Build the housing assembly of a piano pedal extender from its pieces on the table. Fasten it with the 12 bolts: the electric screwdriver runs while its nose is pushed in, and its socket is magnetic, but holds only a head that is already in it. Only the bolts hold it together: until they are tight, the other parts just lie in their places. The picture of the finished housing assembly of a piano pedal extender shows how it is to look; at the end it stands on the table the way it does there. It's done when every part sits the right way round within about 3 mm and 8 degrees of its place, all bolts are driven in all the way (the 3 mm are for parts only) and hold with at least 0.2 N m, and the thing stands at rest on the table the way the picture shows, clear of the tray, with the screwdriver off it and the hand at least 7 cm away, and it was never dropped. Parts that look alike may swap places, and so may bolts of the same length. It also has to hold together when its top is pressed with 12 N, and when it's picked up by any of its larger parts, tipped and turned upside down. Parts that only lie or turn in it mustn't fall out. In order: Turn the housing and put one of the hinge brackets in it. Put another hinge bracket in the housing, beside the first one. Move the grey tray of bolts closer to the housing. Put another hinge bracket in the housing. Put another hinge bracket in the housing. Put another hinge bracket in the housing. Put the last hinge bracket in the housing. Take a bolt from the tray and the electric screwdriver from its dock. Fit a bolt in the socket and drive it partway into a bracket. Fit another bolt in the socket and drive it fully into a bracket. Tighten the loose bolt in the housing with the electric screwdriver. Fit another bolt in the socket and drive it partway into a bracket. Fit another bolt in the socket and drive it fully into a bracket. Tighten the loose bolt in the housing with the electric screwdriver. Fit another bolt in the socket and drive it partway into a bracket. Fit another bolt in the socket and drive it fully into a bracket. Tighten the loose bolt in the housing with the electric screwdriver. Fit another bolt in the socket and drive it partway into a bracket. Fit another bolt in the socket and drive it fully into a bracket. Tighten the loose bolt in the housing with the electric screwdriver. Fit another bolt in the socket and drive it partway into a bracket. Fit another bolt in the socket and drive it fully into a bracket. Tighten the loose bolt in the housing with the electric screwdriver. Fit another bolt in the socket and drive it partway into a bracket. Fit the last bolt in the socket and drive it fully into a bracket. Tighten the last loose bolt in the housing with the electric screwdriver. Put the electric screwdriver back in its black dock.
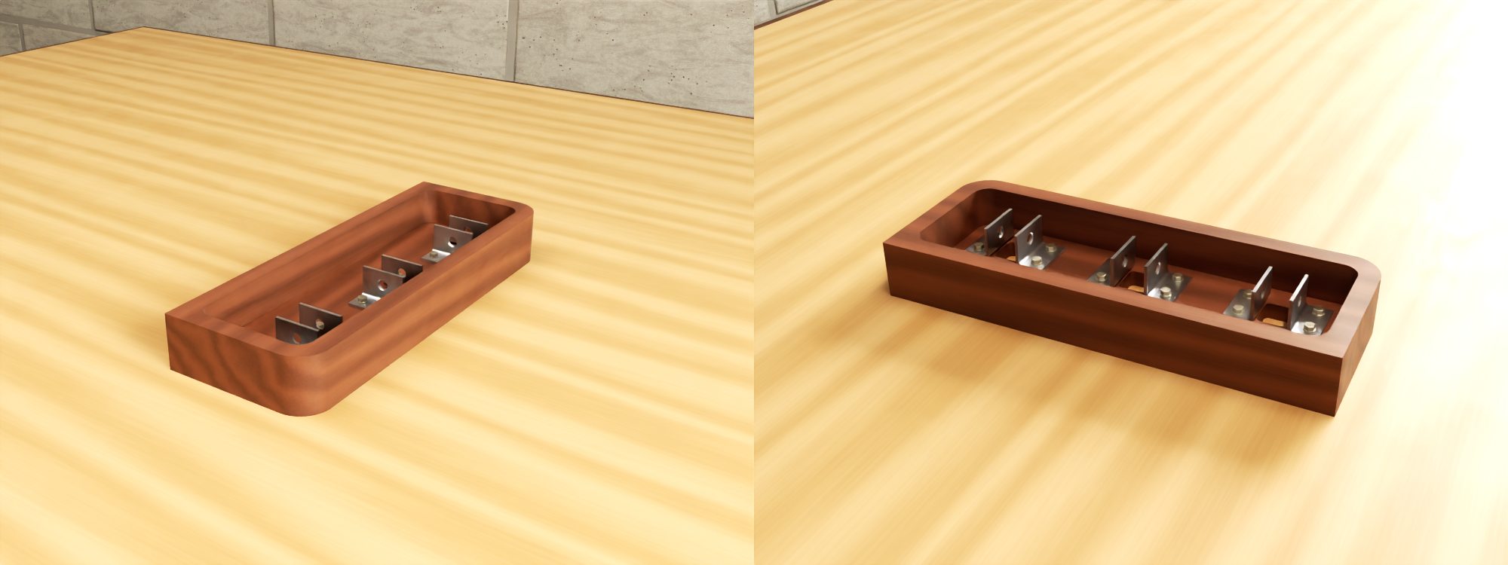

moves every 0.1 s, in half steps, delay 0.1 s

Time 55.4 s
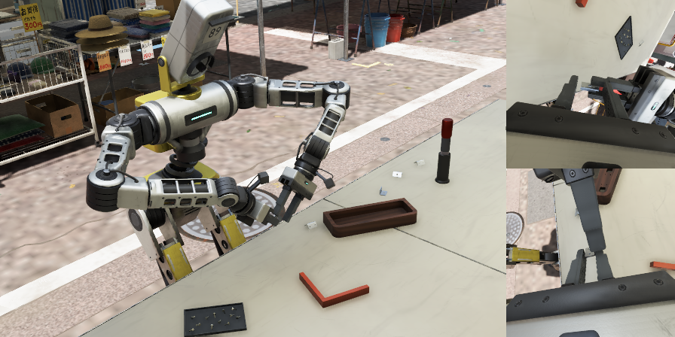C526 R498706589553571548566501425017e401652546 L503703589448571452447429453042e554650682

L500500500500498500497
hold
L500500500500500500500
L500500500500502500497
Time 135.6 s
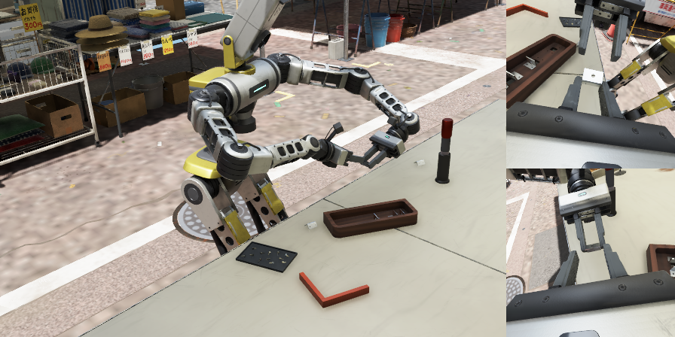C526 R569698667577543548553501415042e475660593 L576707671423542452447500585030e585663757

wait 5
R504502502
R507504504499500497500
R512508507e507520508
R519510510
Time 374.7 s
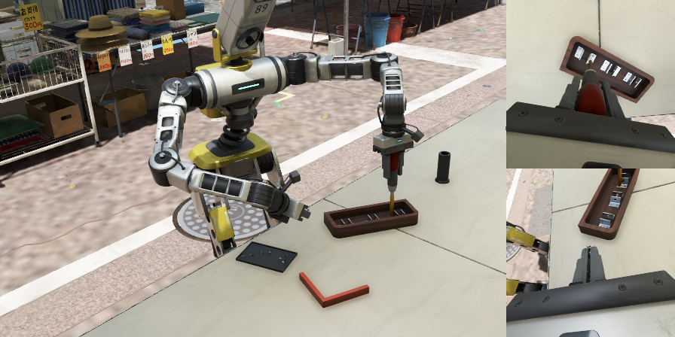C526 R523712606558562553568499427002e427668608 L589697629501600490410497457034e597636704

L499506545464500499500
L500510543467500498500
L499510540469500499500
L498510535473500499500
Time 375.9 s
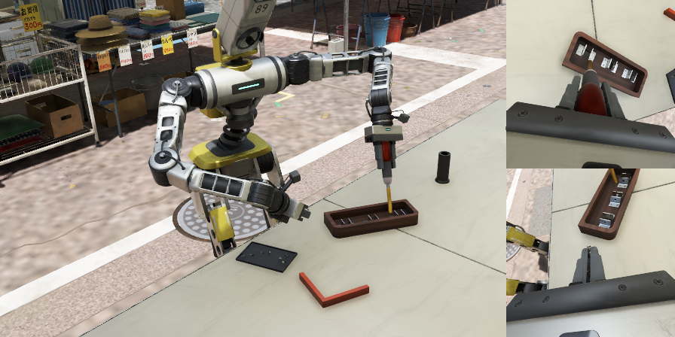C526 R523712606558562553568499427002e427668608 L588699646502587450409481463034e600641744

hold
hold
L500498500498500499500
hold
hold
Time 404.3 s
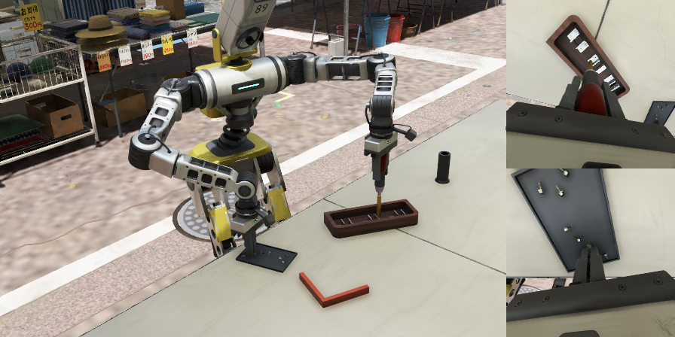C526 R481733591500600500444500417002e415654605 L579695624501600499435500424034e593634695

hold
hold
L500502500
L500506500
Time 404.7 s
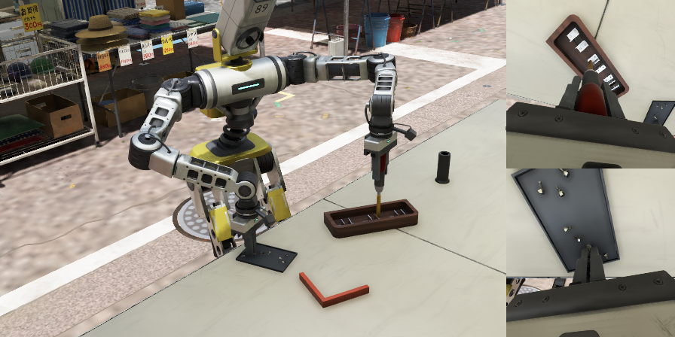C526 R481733591500600500444500417002e415654605 L578694624501600499434500424034e593634695

L500504500
hold
hold
hold
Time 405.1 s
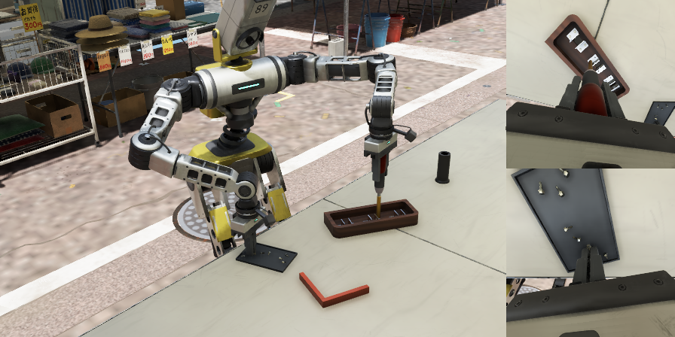C526 R481733591500600500444500417002e415654605 L578695624501600499435500424034e593634695

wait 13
L500500500
L500502500
L500504500
hold
hold
hold
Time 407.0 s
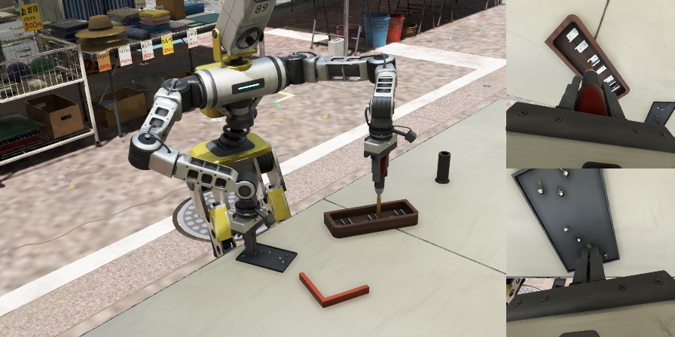C526 R481733591500600500444500417002e415654605 L578696624501600499434500424034e593634695

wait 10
L500502500
hold
hold
L500500500
L500496500
Le498490499
Re501494498
L498498499
L498502499
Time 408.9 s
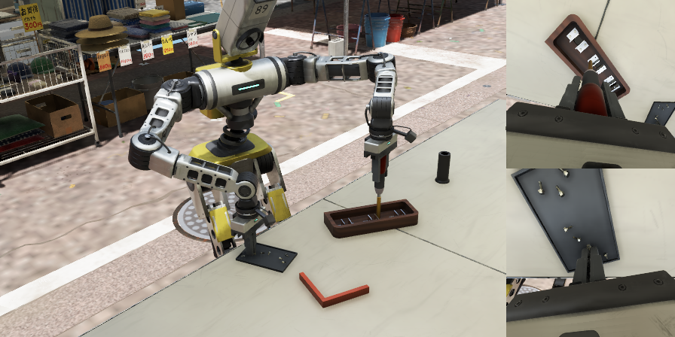C526 R481733591500600500444500417002e415653605 L578696624501600499434500424034e593633695

hold
L500502500
hold
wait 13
R500496500 L500504500
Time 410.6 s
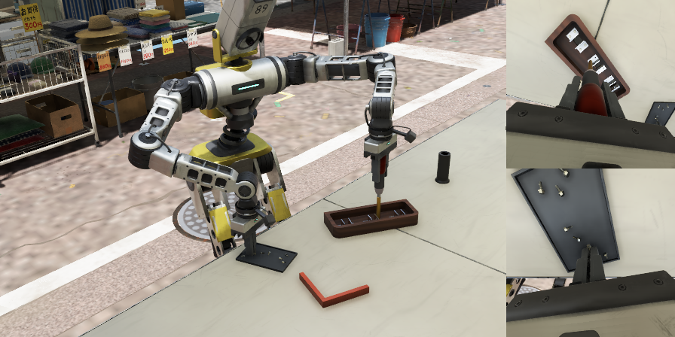C526 R481733591500600500444500417002e415653605 L578696624501600499435500424034e593633695

R500490500 L500506500
R506480501502496496500 L502510501
R513470505505488494500 L502514501
R526466511508478489500 L503514499
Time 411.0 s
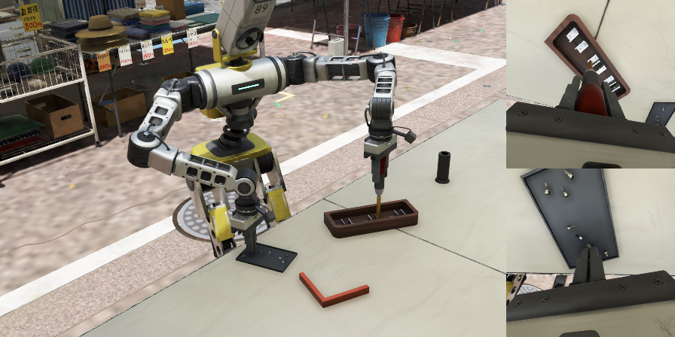C526 R482730592502600501446502416002e414652605 L578696624501600499434500424034e593634695

R539464516512466481500 L501512498
R552464518516454474500 L500512500
R560466518518446466500 L500512500500500500500
R565472518516444461500
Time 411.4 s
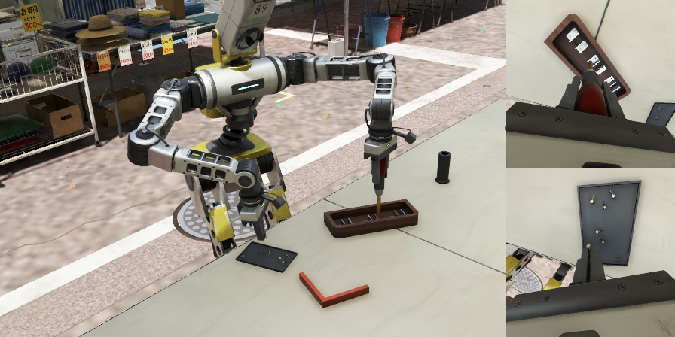C526 R491722595515598513474517405002e414651605 L578697624501600499435500424034e593634694

R564476520511444458500
R566478521507446456500
R566478521506448454500
R567482519504450450500
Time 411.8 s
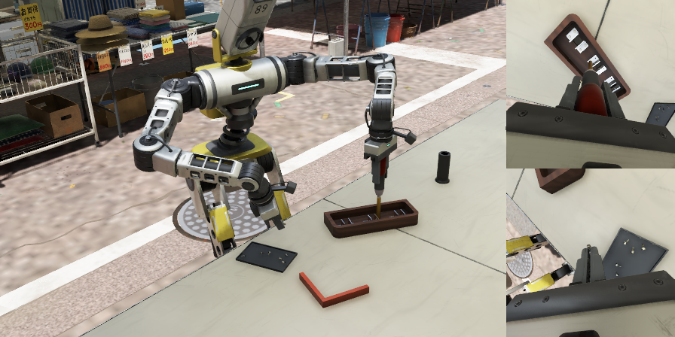C526 R506716600536588532522525406002e417655605 L578697624501600500435500424034e592634694

R565488518500452448500
R558490519498458452500
R550490517495466457500
R536492512497476467500
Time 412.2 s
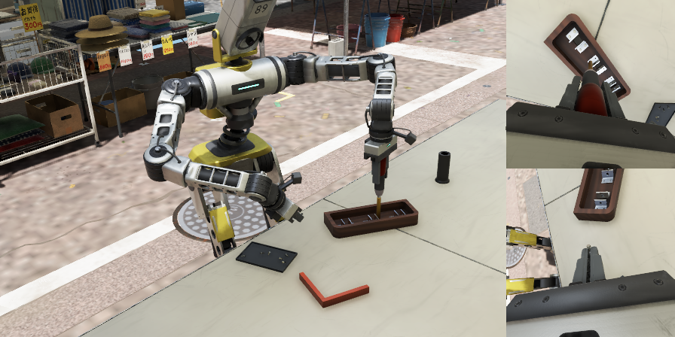C526 R519713604552571547559510420002e424664606 L578697624501600500435500424034e592634694

R525494509498484478500
R513496505499492488500 L500506500
R505500503500496496500 L502504501
L504500505495500504500
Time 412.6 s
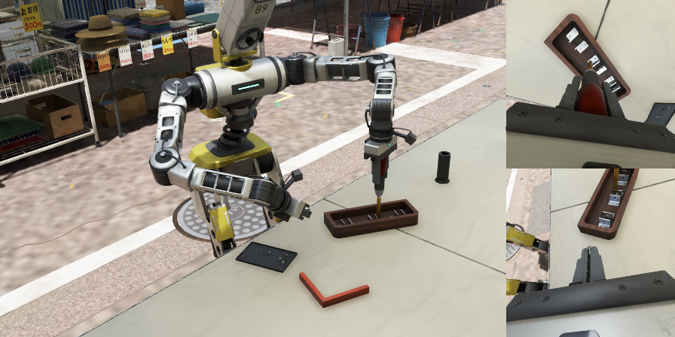C526 R524712606557564552568500426002e427668607 L578697624501600500435500424034e592634694

L511496510493500510500
L518498516487500516500
L526502523481500524500
L531506527477500526500
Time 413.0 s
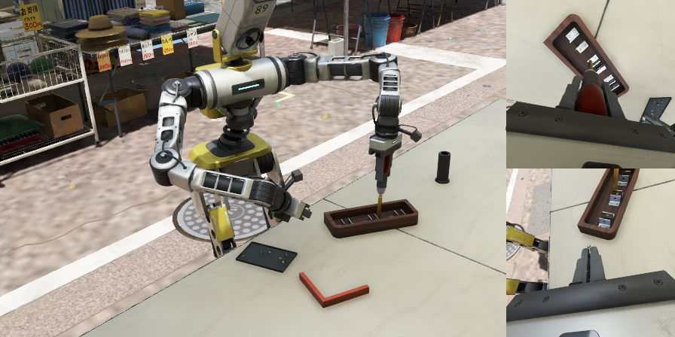C526 R524712606557564552568500427002e427668608 L582697627491599492435488425034e596635700

L530508529477500526500
L527510526478500525500
L525512525479500523500
L521510520484500518500
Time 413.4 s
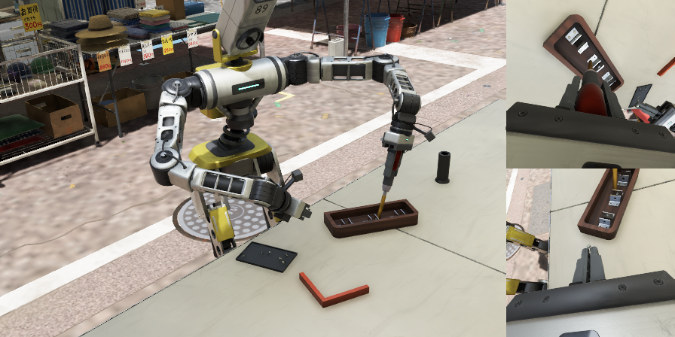C526 R524712606557564552568500427002e427668608 L589699633470591472441459430034e601642720

L516506513488500514500
L508498506493500510500
L504490502
L500486500
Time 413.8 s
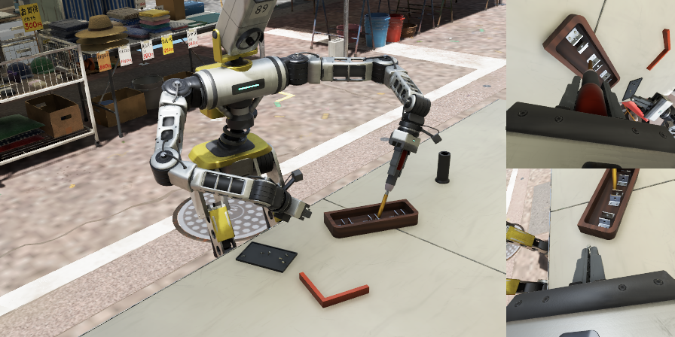C526 R524712606557564552568500427002e427668608 L591700635463587467445451433034e601644724

L498484499
L500488500
hold
hold
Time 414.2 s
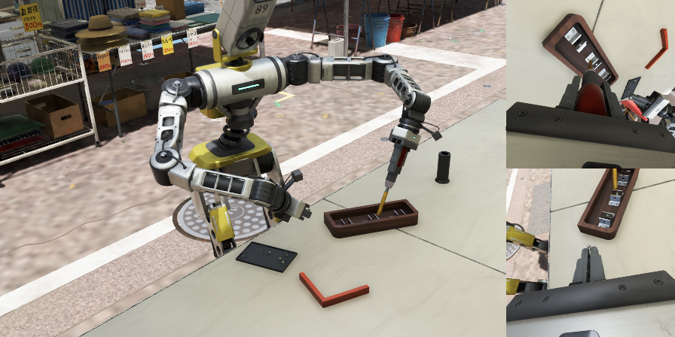C526 R524712606557564552568500427002e427668608 L591697635463587467445451433034e601643724

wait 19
L499496502
L501492503
L501484503
L499474502498502499500
